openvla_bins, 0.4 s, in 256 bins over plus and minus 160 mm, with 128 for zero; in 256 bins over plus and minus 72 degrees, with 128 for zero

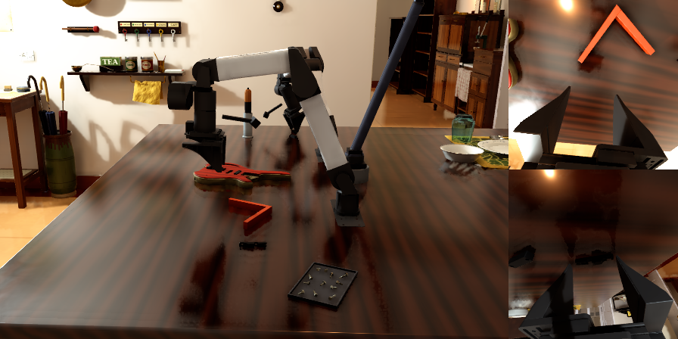R 181 -188 2337, 42 83 36, -24 -27 93, 75. L -89 -14 1359, -3 96 27, -5 26 -96, 75. Camera 1262, 1 -96 -28

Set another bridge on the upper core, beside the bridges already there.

127 128 129 128 128 128 254 128 128 128 128 128 128 255
